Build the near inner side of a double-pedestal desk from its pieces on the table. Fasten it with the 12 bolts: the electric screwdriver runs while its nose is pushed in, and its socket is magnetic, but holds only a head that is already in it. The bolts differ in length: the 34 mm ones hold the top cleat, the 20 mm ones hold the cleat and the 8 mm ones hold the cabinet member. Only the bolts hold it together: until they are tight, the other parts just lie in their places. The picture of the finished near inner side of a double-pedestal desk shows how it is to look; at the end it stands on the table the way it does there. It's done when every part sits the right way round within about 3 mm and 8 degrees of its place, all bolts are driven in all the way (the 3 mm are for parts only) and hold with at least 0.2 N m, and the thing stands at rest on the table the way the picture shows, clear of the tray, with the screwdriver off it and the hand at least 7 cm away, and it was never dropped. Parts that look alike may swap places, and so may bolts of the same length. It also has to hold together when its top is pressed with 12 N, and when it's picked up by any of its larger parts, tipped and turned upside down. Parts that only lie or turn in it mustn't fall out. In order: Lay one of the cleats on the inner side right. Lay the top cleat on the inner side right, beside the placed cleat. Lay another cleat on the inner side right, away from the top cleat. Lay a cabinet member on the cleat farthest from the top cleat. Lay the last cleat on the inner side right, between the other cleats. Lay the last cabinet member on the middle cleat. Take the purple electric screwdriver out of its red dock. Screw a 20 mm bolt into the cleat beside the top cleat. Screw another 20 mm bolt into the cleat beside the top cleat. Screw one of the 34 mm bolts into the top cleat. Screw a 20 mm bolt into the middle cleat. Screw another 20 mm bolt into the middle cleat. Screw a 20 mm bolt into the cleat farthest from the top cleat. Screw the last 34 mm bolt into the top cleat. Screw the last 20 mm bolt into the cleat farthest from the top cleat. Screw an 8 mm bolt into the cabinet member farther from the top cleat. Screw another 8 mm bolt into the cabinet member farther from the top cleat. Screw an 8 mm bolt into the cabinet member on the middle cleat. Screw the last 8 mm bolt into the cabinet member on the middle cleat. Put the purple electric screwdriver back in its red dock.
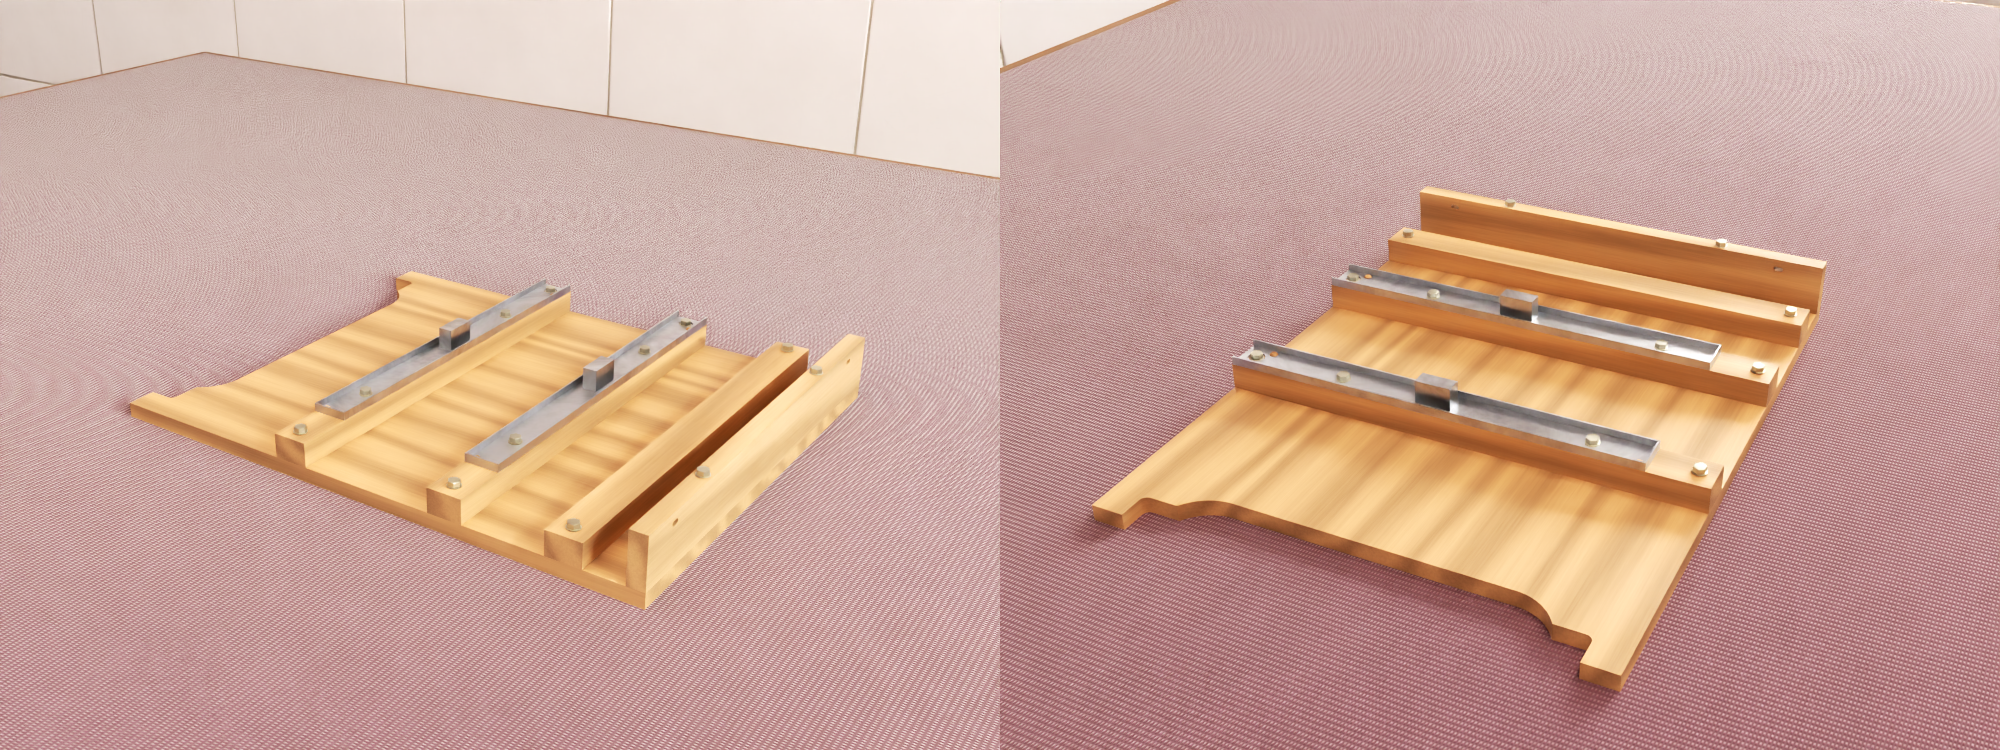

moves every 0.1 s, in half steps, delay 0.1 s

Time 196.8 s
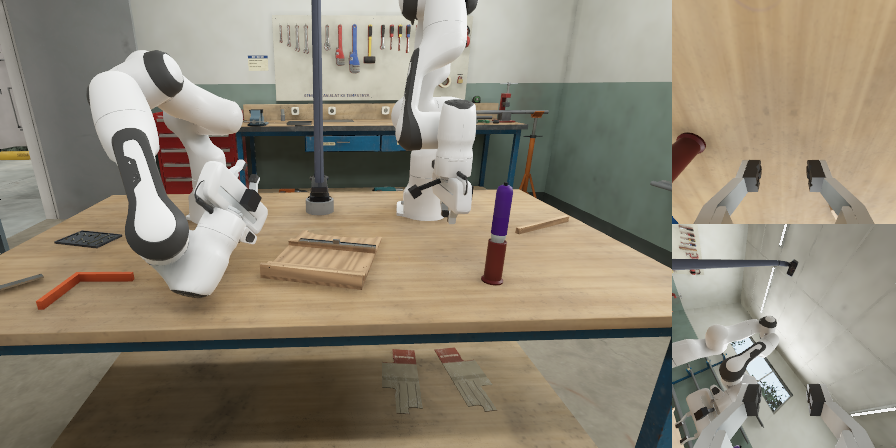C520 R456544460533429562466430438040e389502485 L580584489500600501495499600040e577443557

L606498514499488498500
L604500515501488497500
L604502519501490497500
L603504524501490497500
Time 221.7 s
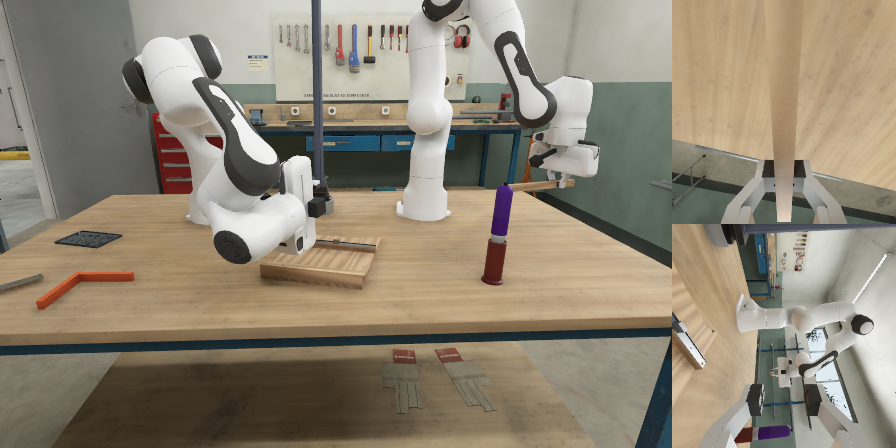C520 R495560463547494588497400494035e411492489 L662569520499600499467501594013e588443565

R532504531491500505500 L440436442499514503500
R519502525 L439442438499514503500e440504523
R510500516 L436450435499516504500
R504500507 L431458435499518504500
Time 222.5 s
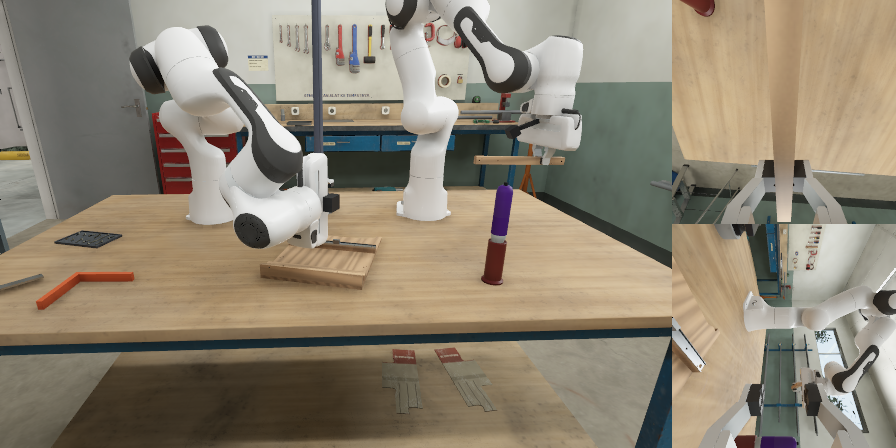C520 R501560470547500588500400500035e414487492 L634548495496600498488501599013e566444575

L414462445499518503500e477506519
L410470448499518503500
L408482453501518502500
L407494456501518502500
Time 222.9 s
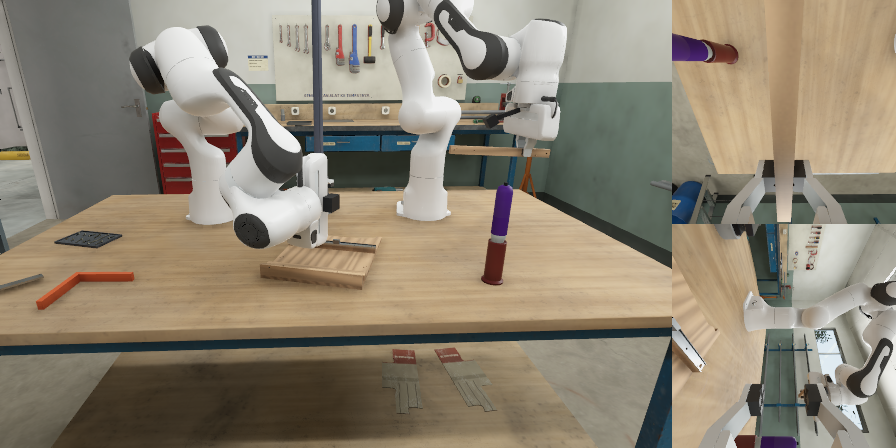C520 R501560470547500588500400500035e414487492 L616541484496600499501501600013e562445579

L405502458501518502500
L402510462501518502500
L402514466501518502500e499500492
L399516471500518500500
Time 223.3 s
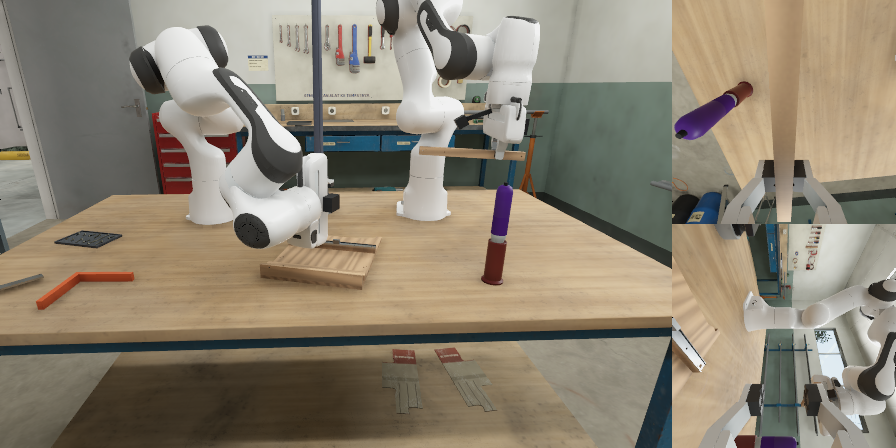C520 R501560470547500588500400500035e414487492 L594543475496600501516500599013e562445580

L399516475498518501500
L397520478498518501500
L400528479500516500500
L400536479500516500500
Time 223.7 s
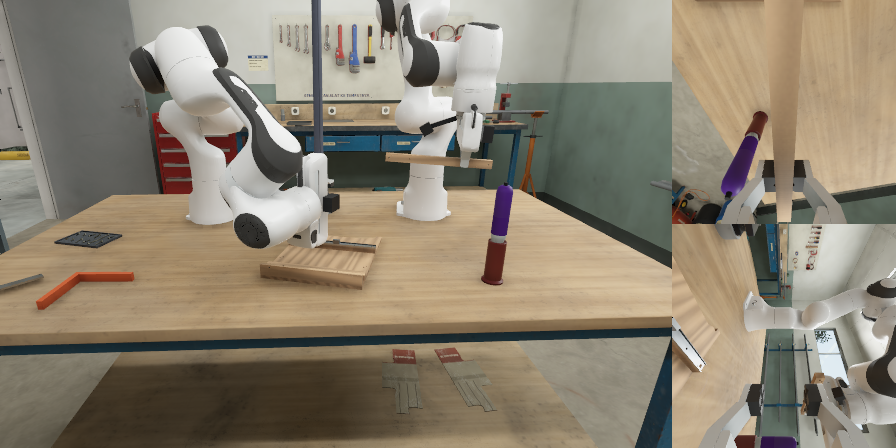C520 R501560470547500588500400500035e414487492 L573547470497600501527500596013e563444577

L402542480500516500500
L405542482500514500500e507496453
L404540486500514500500
L400536492497514499500
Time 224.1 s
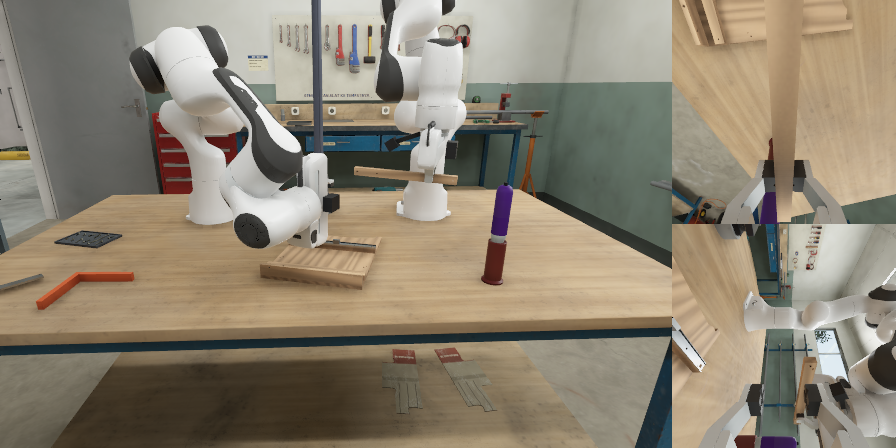C520 R501560470547500588500400500035e414487492 L553555467499600502537499593013e565444567

L402534498497514499500
L411530499497514499500
L428522499498510501500
L450514502499506503500
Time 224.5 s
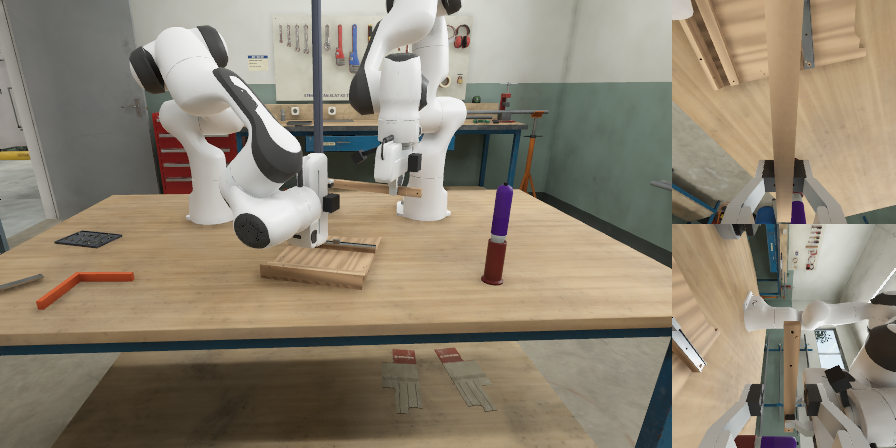C520 R501560470547500588500400500035e414487492 L535561466501600501545499589013e568444558

L471508501499504503500
L487504500
hold
hold
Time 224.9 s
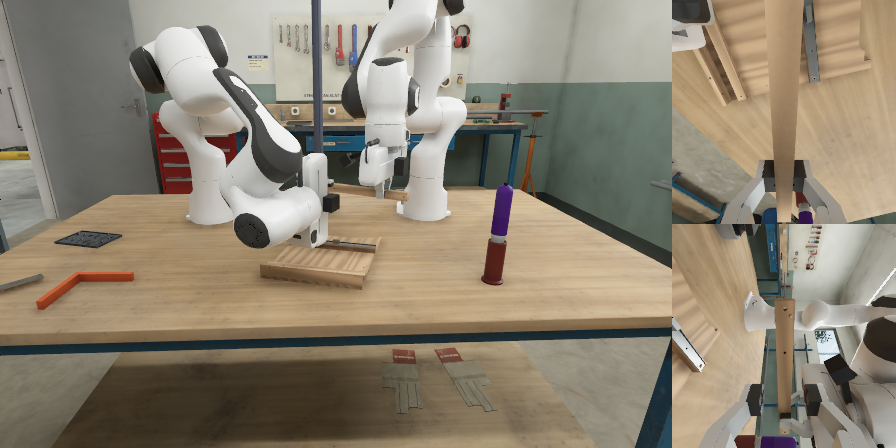C520 R501560470547500588500400500035e414487492 L531562467500600500547500588013e569444556

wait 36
R501500502
R506500506
R511500513
R517500524
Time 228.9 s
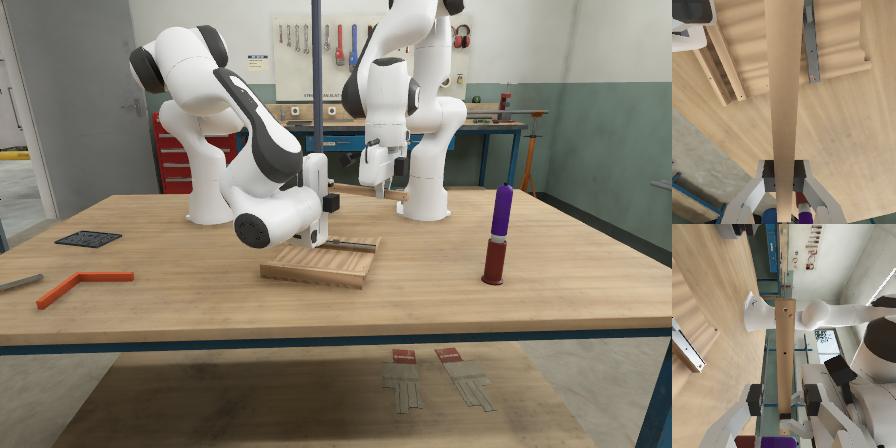C520 R501560470547500588500400500035e414487492 L531562467500600500547500588013e569444556

R519500530
R518498534
R517498530
R515500525
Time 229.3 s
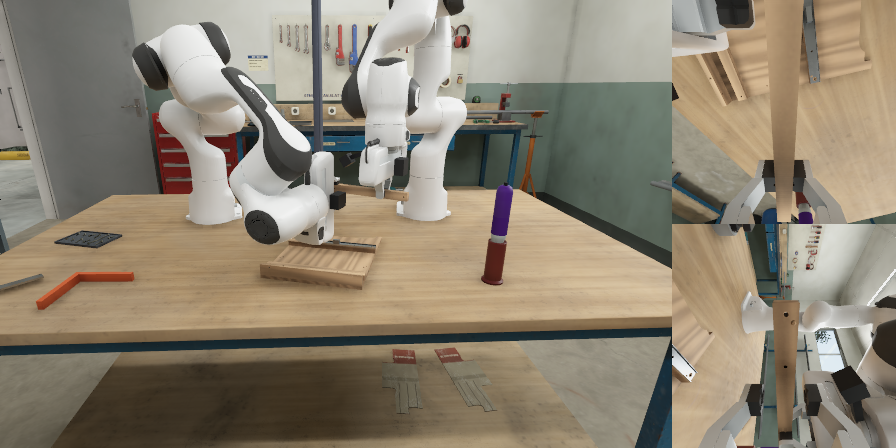C520 R505560476547500588500400500035e416484493 L531562466500600500547500588013e569444556

R510500518
R506500511
R502500506499500503465
hold
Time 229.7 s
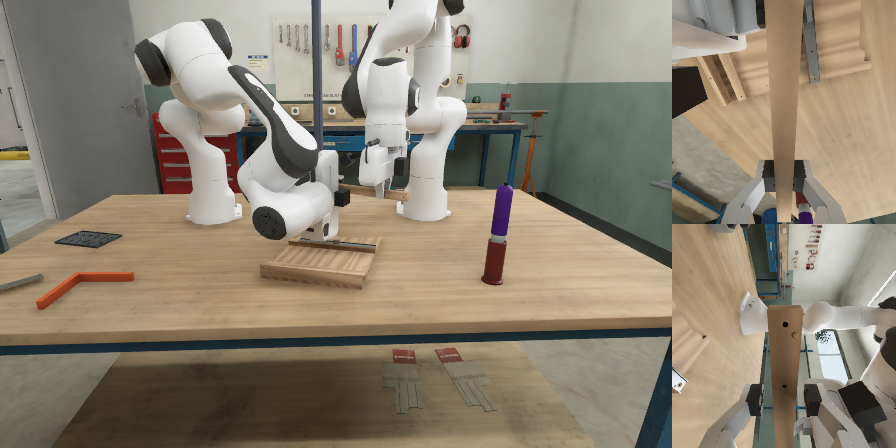C520 R507560480547500588500400500035e417482495 L531562467500600500547500588013e569444556

R500500500500500500500
R500500500
hold
hold
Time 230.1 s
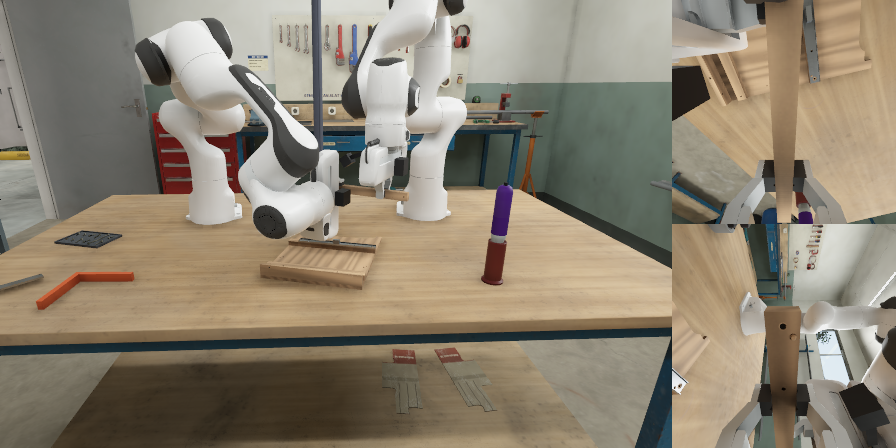C520 R507560480547500588501400500018e417482495 L531562467500600500547500588013e569444556

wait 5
Re484508491
hold
hold
hold
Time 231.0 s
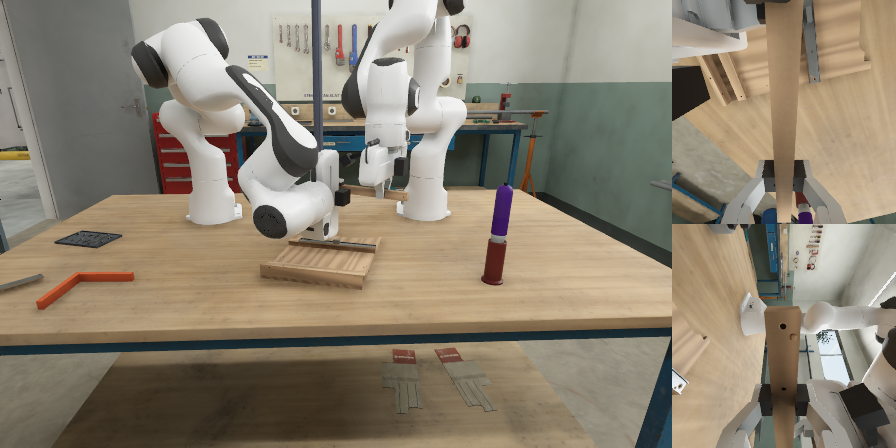C520 R507560480547500588501400500018e415483494 L531562467500600500547500588013e569444556

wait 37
L500500500500500500522
hold
hold
hold
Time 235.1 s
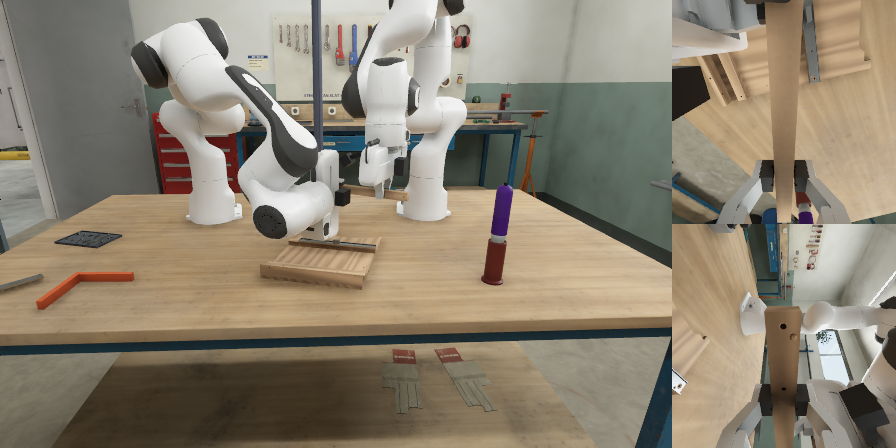C520 R507560480547500588501400500018e415483494 L531562467500600500547500588024e569444556

hold
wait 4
L500496500
L500490500
L500478500
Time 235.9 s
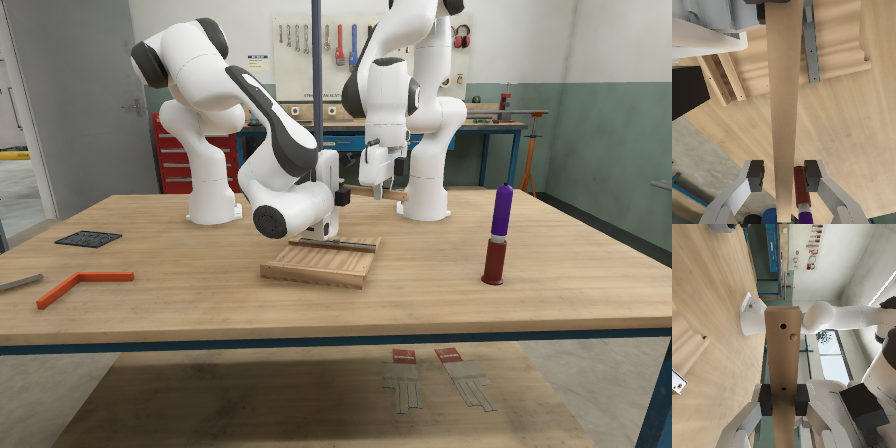C520 R507560480547500588501400500018e415483494 L531562467500600500547500588035e569444556

L501468502
L506456500
R500500500497500499500 L512448498
R500504500494498496500 L523440494
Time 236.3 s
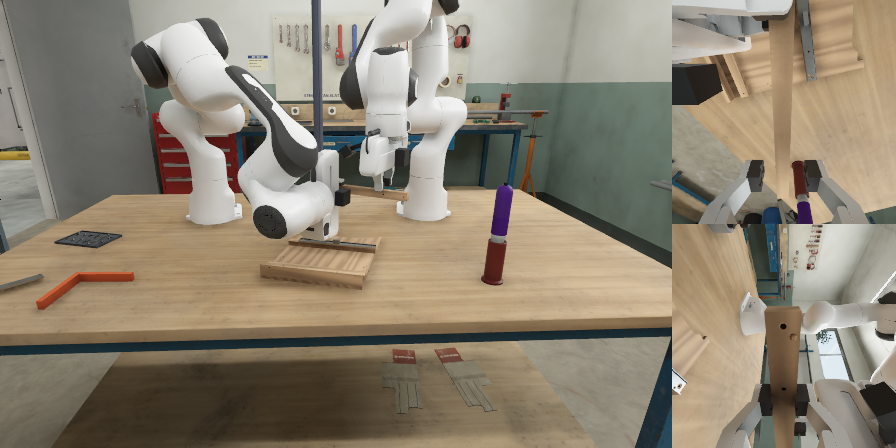C520 R507560480547500588501400500018e415483494 L532556467500600500547500588035e566444563

R500508500489498491500 L533436493
R501510502481498487500 L542438492e485504543
R499510503476498485500 L542446494
R498512501471496483500 L537460496
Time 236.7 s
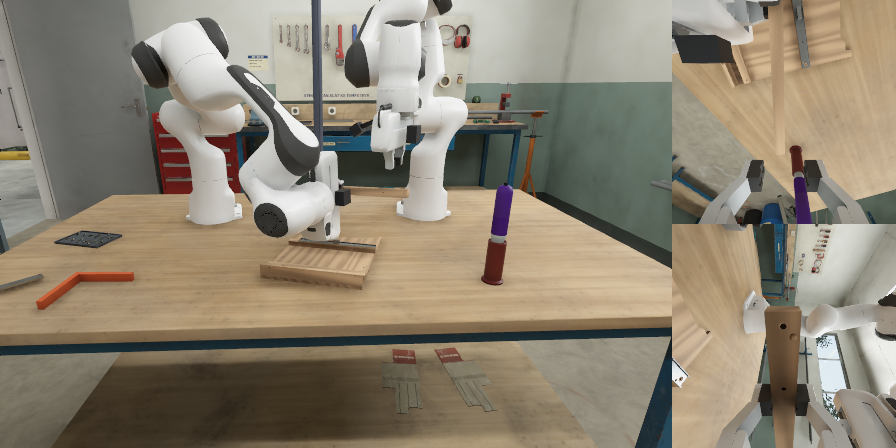C520 R507562480546504589495400508018e415483494 L538543465500600500547500588035e563444572

R498512501470494481500 L525474498
R498510501469492479500 L512486498
R498508501470492481500
R497508499470492481500
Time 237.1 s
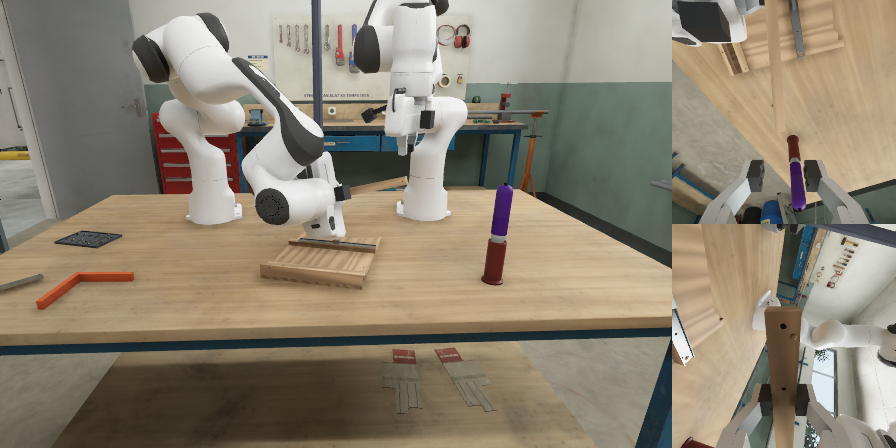C520 R507564481543518588477407530018e415479497 L543536465499600500547500588035e562444576

R497508499470490481500
R497510499470488481500
R497510499470488481500
R497512497470488481500
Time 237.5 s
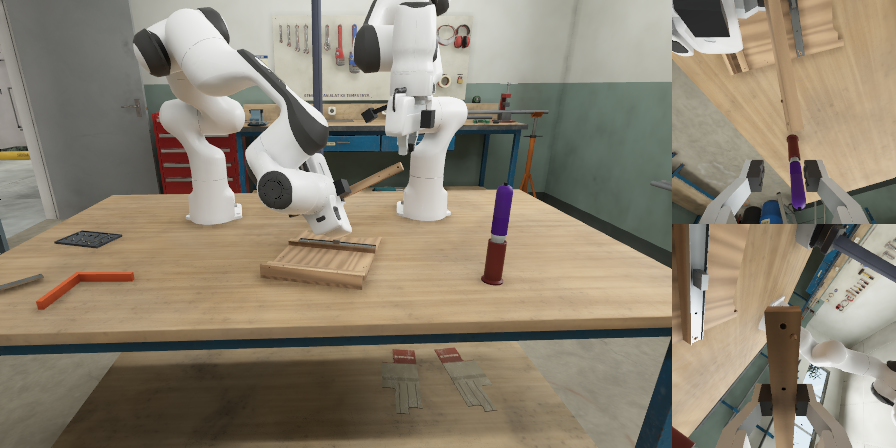C520 R506566480541530586463419545018e415476498 L543537465500600500547500588035e562444576

R496514495470486481500
R499514496473486482500
R497516499473484482500
R497514497473484482500
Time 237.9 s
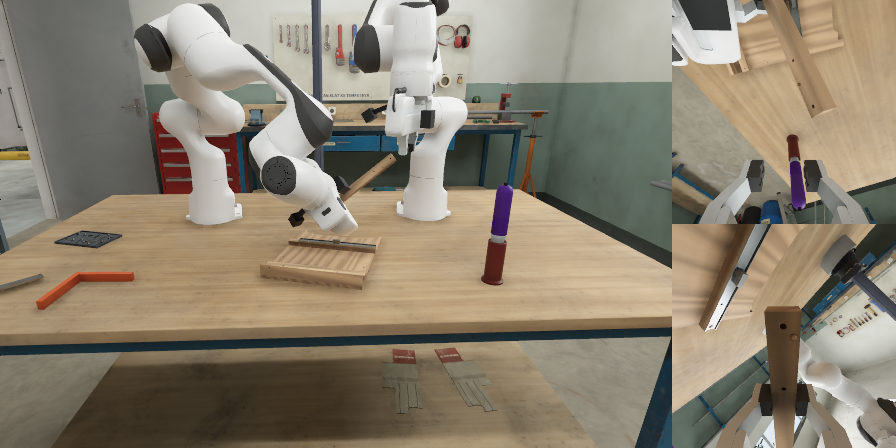C520 R506569480537543582446438557018e415474500 L543537465500600500547500588035e562444576

R498514494473482482500
R498514494473482484500
R497514497473480484500
R497514497473480484500
